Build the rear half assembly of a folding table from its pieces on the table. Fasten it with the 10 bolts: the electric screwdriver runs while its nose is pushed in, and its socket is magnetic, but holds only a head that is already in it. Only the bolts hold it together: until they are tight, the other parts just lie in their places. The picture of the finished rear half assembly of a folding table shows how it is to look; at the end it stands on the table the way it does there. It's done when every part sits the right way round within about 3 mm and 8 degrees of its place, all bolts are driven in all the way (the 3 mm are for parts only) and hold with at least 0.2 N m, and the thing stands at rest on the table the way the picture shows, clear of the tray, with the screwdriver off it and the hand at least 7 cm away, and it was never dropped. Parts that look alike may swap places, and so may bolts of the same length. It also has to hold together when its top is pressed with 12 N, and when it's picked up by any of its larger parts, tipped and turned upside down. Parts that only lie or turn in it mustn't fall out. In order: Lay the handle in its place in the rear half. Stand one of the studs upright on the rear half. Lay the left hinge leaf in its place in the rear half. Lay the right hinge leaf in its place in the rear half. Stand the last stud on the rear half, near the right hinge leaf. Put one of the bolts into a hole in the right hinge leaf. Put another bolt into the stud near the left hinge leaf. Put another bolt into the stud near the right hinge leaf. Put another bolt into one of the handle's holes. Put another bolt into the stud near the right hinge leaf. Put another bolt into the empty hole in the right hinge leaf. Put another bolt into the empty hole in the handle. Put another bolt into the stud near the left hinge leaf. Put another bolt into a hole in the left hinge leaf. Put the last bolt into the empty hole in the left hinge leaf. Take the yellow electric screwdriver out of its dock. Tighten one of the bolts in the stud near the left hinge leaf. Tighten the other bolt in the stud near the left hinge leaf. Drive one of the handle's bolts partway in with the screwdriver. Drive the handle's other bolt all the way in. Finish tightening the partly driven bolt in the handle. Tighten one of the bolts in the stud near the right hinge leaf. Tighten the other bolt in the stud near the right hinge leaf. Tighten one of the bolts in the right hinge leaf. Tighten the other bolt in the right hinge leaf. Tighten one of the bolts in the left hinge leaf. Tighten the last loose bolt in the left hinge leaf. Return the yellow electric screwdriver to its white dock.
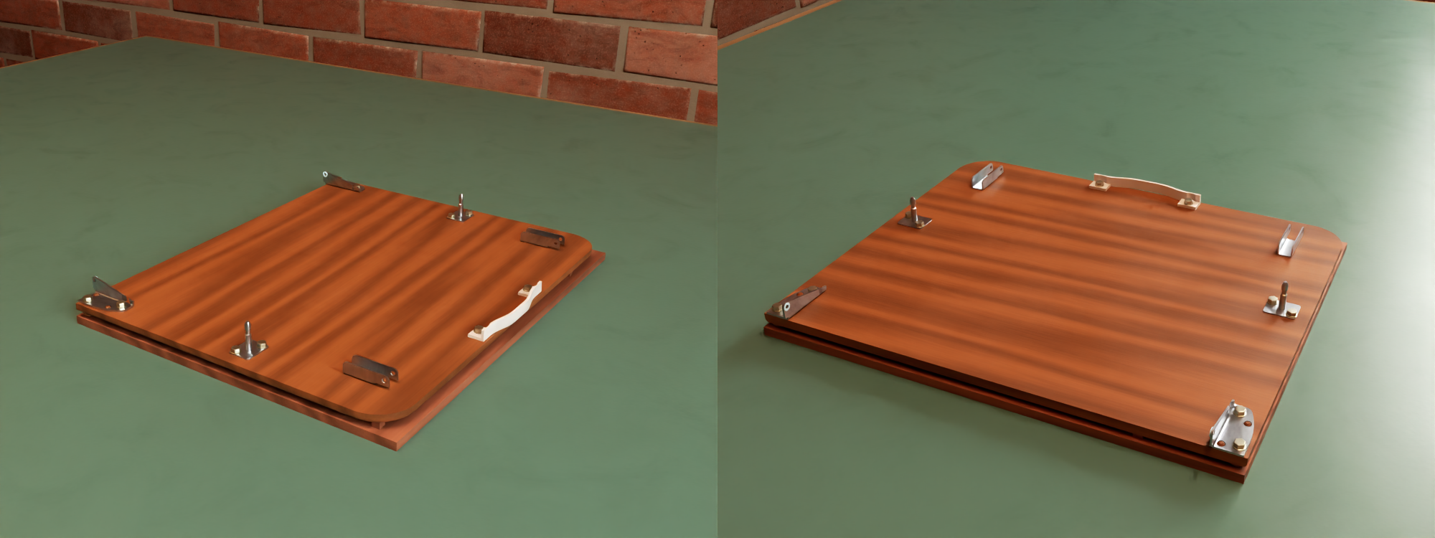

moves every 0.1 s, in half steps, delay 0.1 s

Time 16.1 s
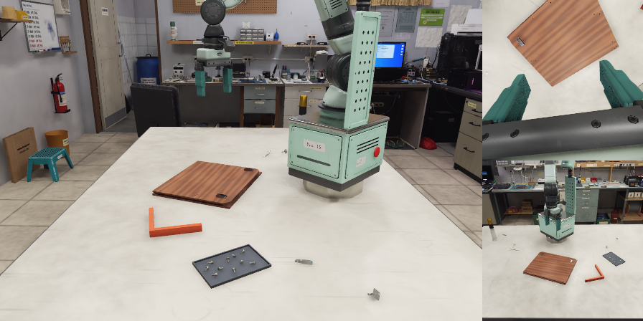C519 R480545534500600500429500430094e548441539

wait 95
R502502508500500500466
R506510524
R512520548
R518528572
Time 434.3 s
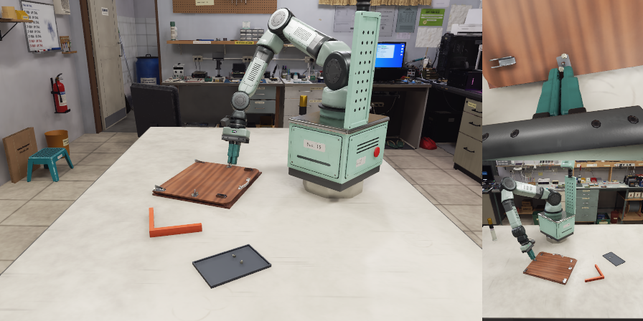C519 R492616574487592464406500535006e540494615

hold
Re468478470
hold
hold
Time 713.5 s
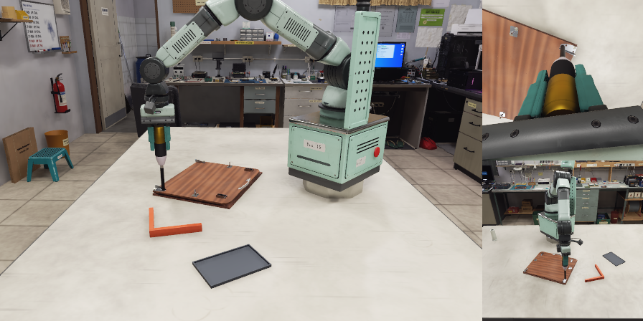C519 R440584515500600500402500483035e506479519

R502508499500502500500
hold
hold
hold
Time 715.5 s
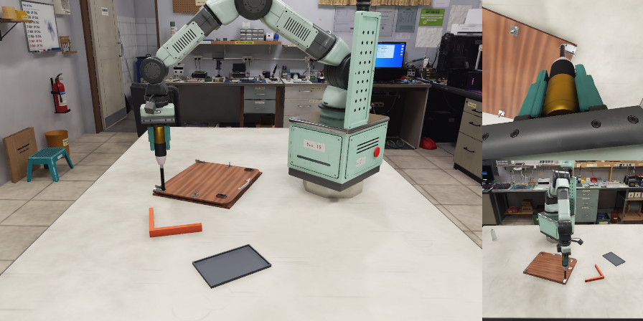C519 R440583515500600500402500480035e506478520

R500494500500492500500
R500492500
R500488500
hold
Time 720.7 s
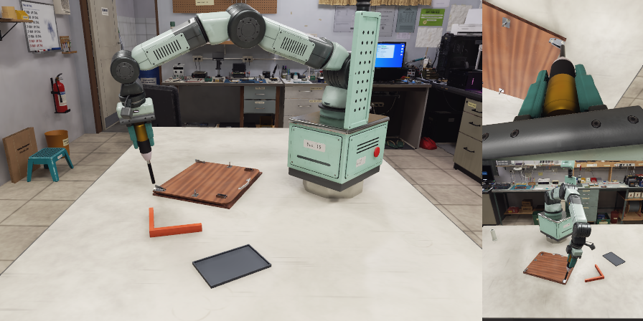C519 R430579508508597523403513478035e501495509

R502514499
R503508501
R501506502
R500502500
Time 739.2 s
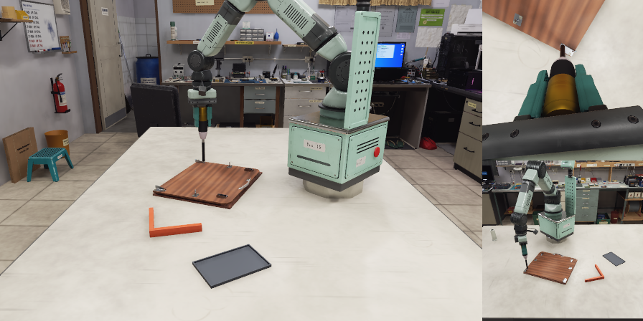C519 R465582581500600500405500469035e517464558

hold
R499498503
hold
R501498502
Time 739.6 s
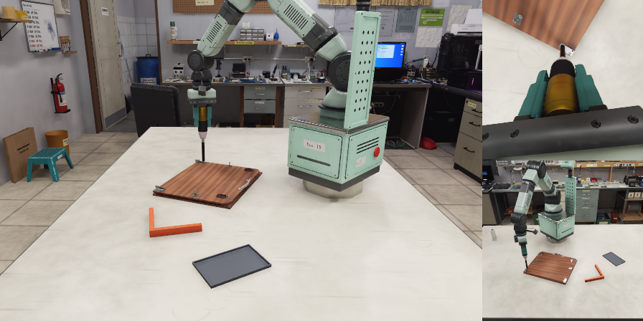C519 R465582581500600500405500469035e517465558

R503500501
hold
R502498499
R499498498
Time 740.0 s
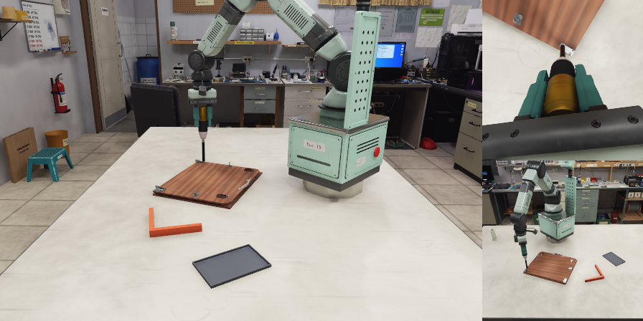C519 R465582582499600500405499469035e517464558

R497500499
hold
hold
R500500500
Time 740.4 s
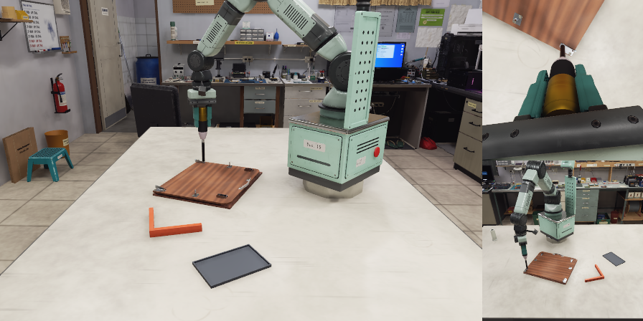C519 R465582581500600500405500469035e517465558

hold
hold
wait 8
R500502500
R500506500
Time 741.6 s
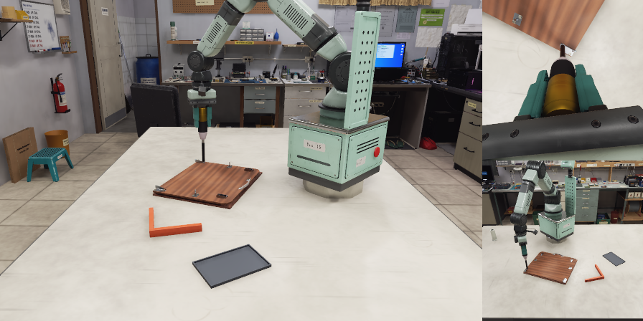C519 R465582581500600500405500469035e517465558

R500508500
R501508502
hold
R500506500
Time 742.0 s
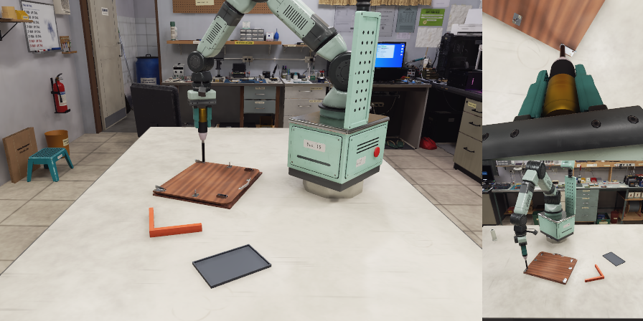C519 R465583582500600499405500469035e516465558

hold
hold
R500508500
hold
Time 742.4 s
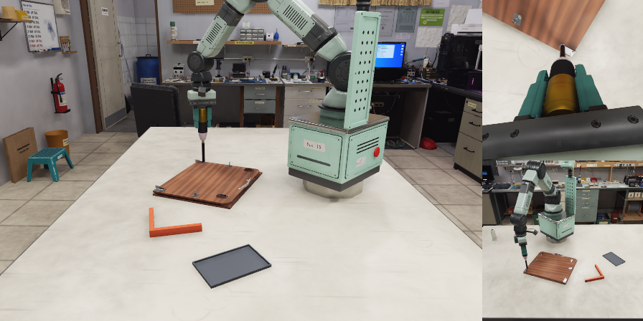C519 R465583581500600500405500469035e516465558

hold
hold
hold
hold
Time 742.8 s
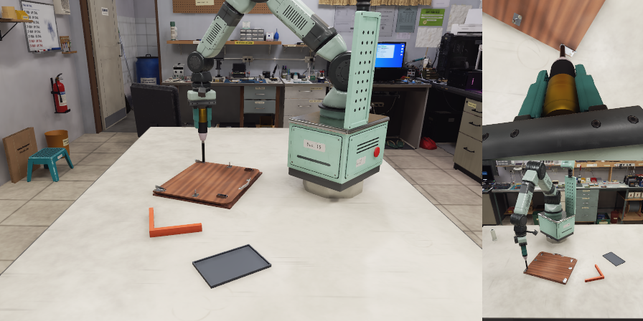C519 R465583581500600500405500469035e516466558

hold
hold
R500508500
hold
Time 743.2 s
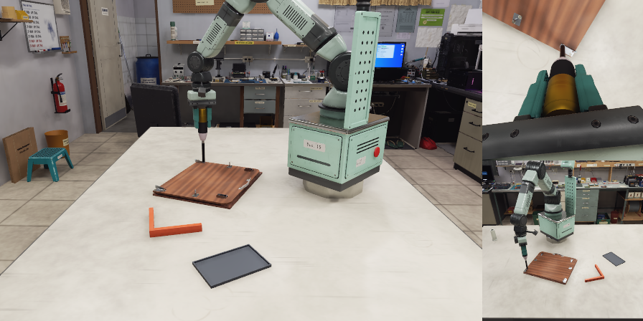C519 R465583581500600500405500469035e516466558

hold
hold
hold
hold
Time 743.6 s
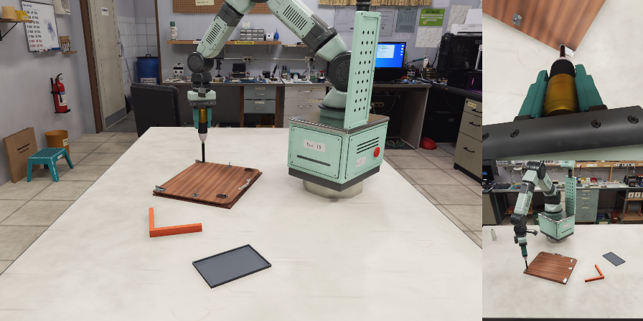C519 R465583581500600500405500469035e516466558

hold
hold
hold
R500508500
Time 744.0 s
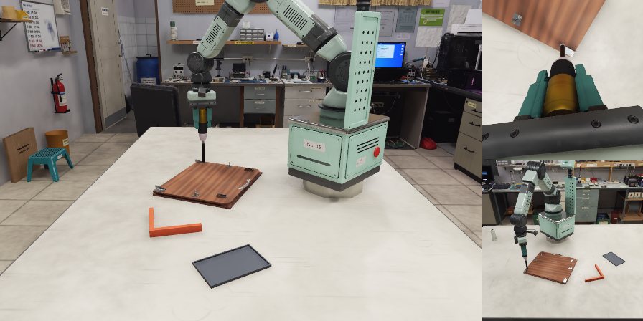C519 R465583581500600500405500469035e516466558

hold
hold
hold
hold
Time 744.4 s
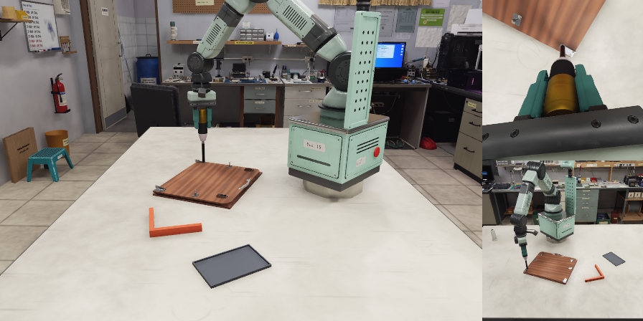C519 R465584581500600500405500469035e516466558

hold
hold
hold
hold
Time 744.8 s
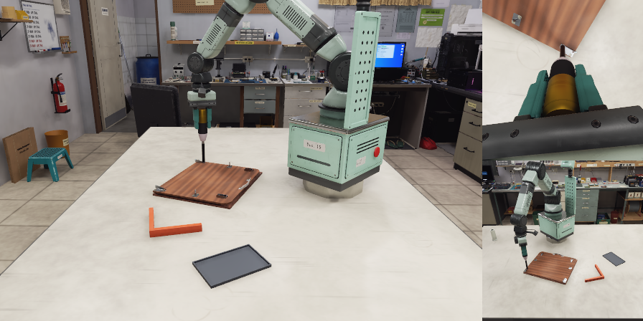C519 R465584581500600500405500469035e516466558

hold
R500508500
hold
R500506500
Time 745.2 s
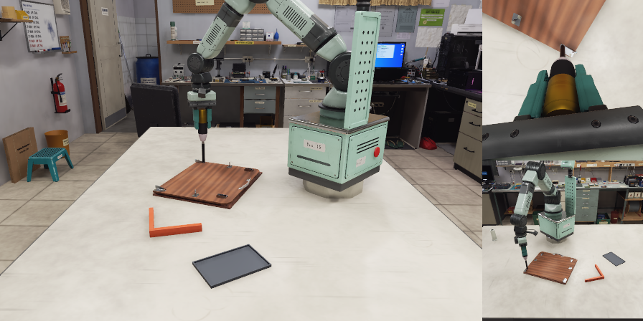C519 R465584581500600500405500469035e516466558

hold
hold
hold
hold
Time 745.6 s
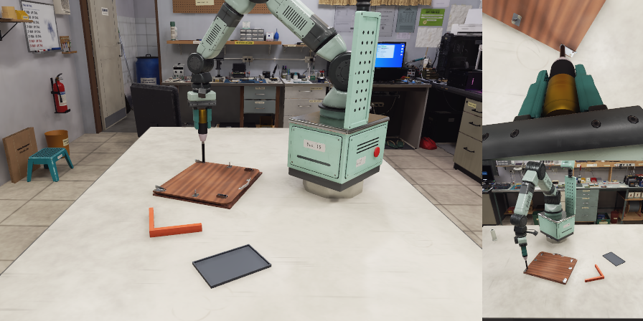C519 R465584581500600500405500469035e516466558

hold
hold
hold
R501508502
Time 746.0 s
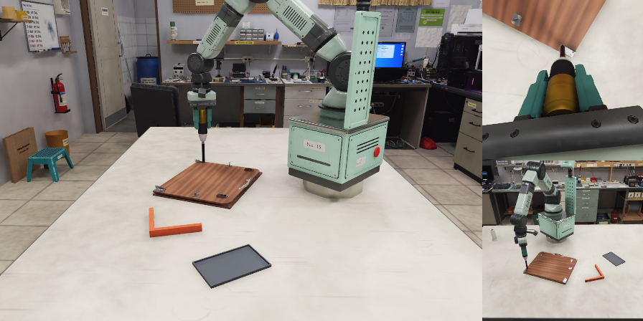C519 R465584581500600500405500469035e516466558

hold
hold
R500506500
hold
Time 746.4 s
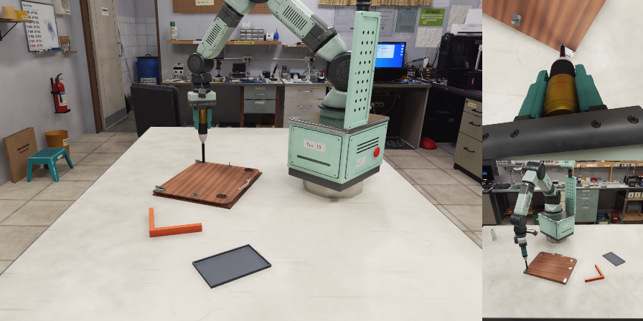C519 R465584582500600499405500469035e516466559

hold
hold
hold
hold
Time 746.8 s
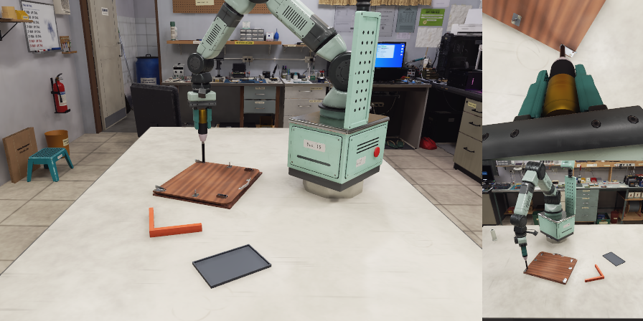C519 R465584581500600499405500469035e516466559

hold
R500504500500498500500
R500500500500494500500
R500498500501490502500
R502496499501490502500
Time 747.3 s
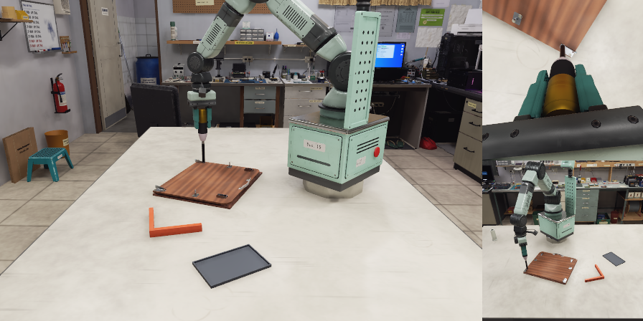C519 R465583582500600499406500466035e516466559

R500492500
R500488500500498500500
R500488500
R500494500
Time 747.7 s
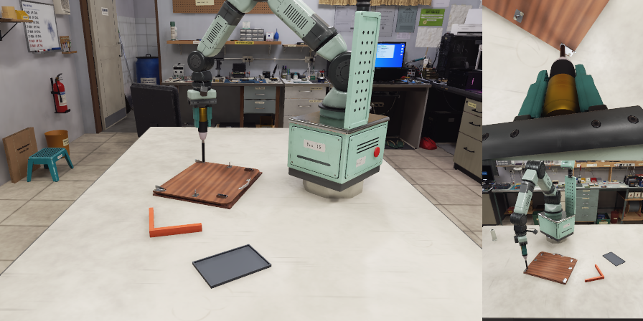C519 R465582581500600500407500463035e517465559

hold
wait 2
R500492500
R500476500
R502468499504500503500
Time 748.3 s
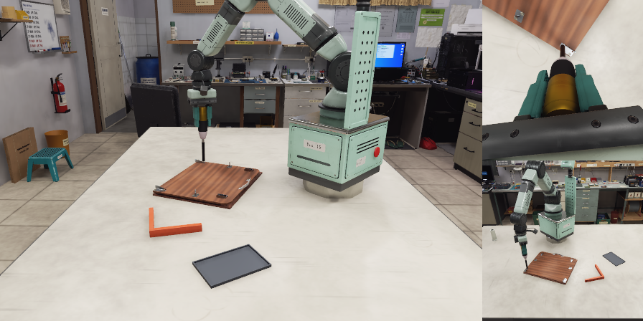C519 R465581581500600500407500463035e517464559

R503478494512500510500
R506492490517498516500
R506498490520500516500
R506500490517500516500
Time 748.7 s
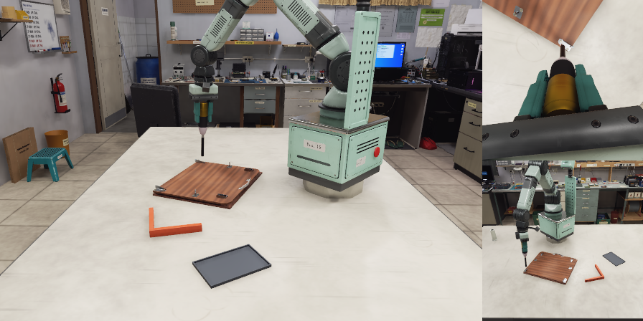C519 R465577580493600507407497462035e521460554

R506502490516500512500
R503502494513500511500
R503502496509500509500
R504500498
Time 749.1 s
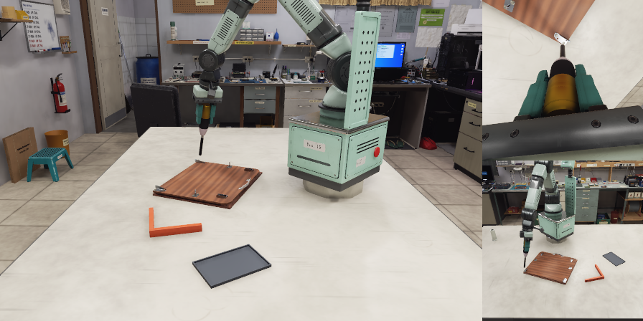C519 R466578578483597519408492462035e522457545

hold
hold
R500498500501500502500
hold
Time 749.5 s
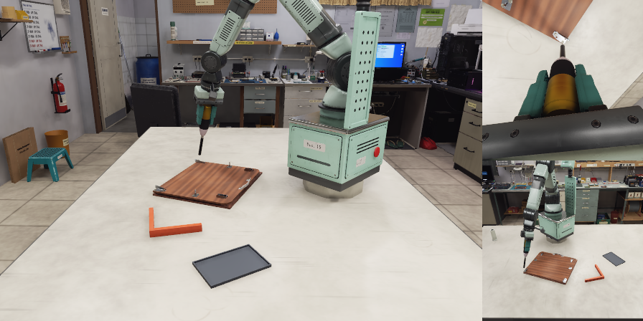C519 R467578578482596521408491462035e522457544

hold
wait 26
R499502498
R500510496
R501516493
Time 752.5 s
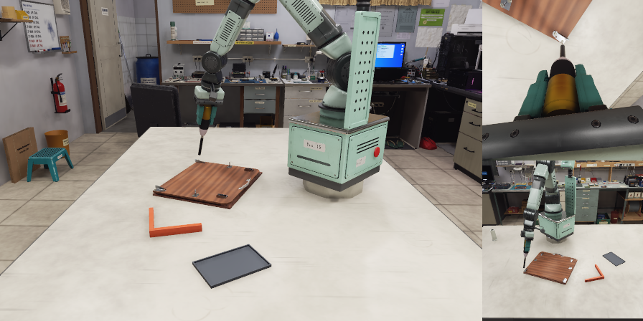C519 R467578578481596521408490462035e522457543

R500516496
R497512499
R498508501
R498506501
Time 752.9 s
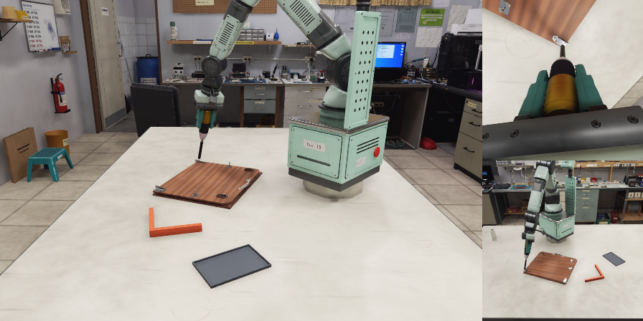C519 R467582577481596521408490462035e520459543

hold
R500502500
hold
R501500497
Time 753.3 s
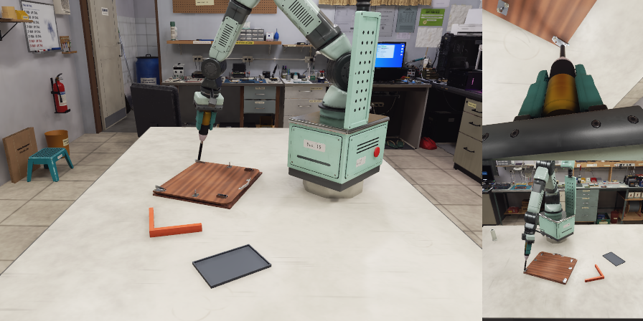C519 R466583578481596521408490462035e519460543

hold
R499498498
R498498501
R499498503
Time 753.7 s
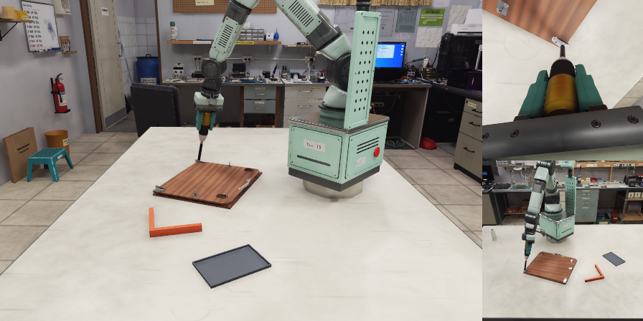C519 R466583577481596522408490461035e519460543

R502498504
hold
R502498499
R500498500499500498500
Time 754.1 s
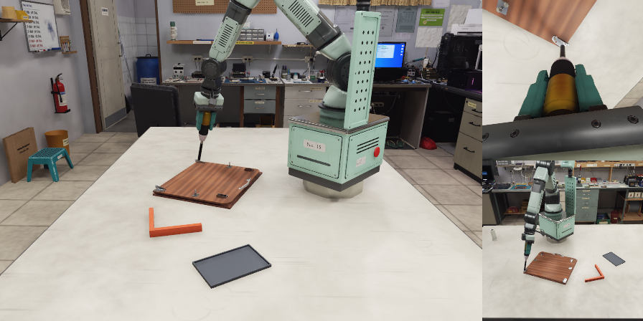C519 R466583578481596521408490462035e519460544

R492496506494500492500
R487496514489500488500
R484494517486502487500
R484496517484502488500
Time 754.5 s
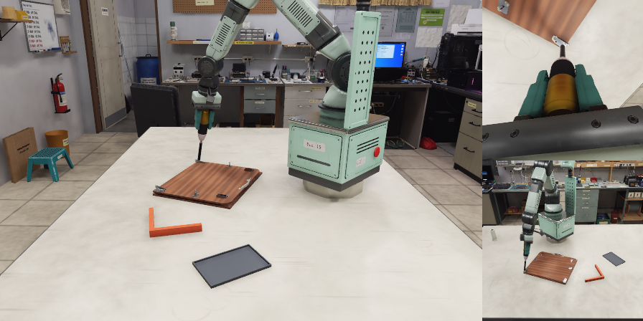C519 R465583579485597517408493462035e518461548

R485496519484500488500
R484496517486498487500
R484498517486500487500
R486498516487500489500
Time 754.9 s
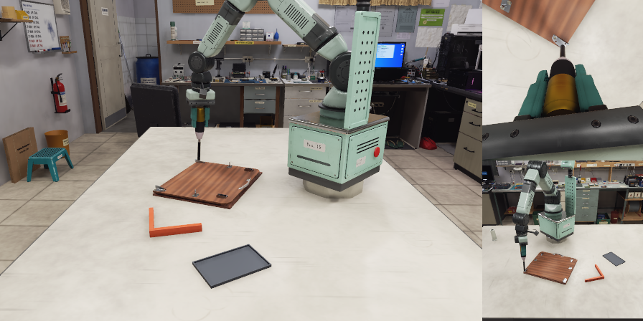C519 R461582583495600506407497463035e516465557

hold
hold
hold
hold
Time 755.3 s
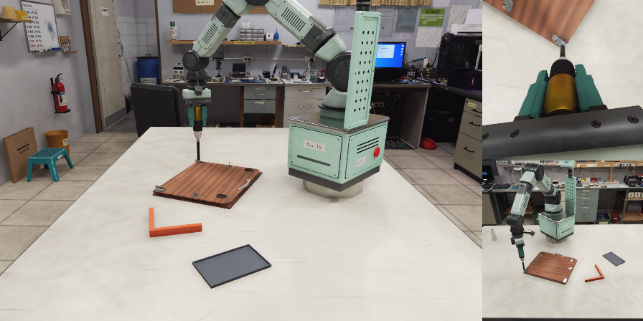C519 R460582585500600500407500463035e515468561

Re491504482
R498498501499500498500e491504482
hold
R500498500
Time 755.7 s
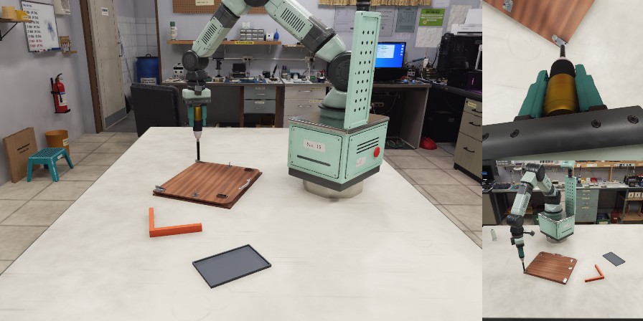C519 R459582585500600500407500463035e514468560

hold
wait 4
R500502500
R500506500
R502510499
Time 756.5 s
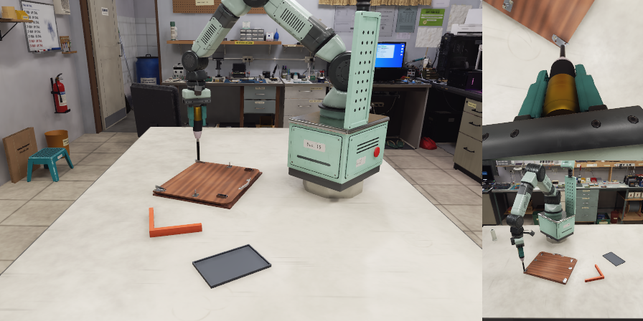C519 R459582585500600500407500463035e514469559

hold
hold
hold
hold
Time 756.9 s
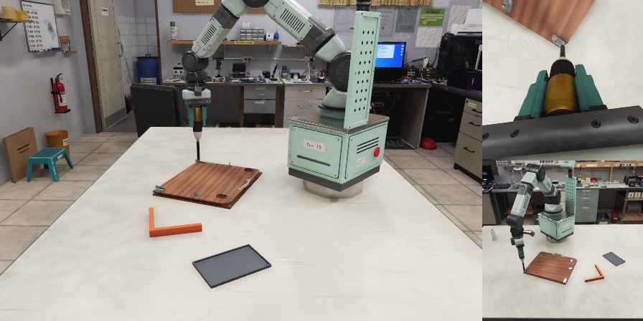C519 R459583585500600500407500463035e513469559

hold
hold
R500508500
hold
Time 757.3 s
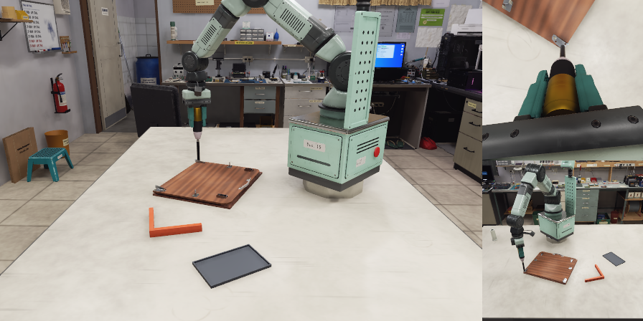C519 R459583585500600500407500463035e513469559

hold
hold
hold
R502508499
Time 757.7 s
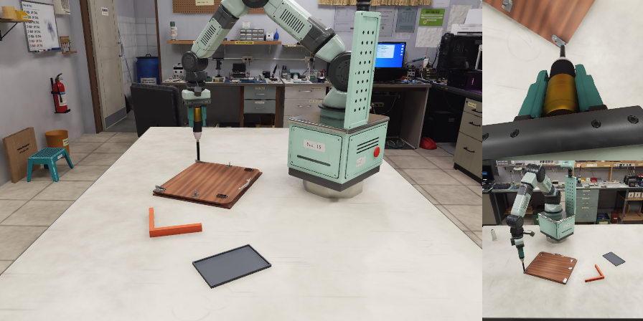C519 R459583585500600500407500463035e513469559

hold
hold
hold
hold
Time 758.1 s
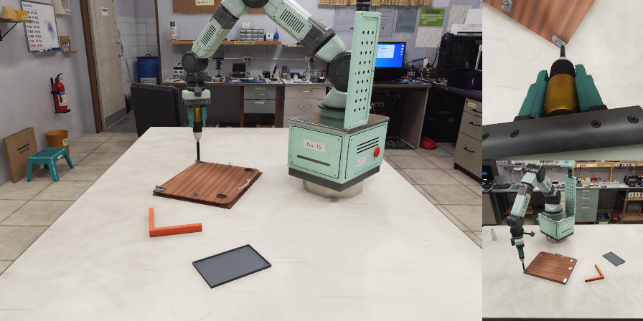C519 R459583585500600500407500463035e513469559

hold
R502508499
hold
hold
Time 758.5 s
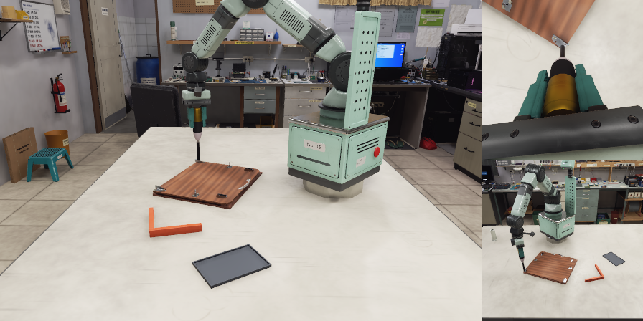C519 R459583585500600500407500463035e513469559

hold
hold
R502508499
hold
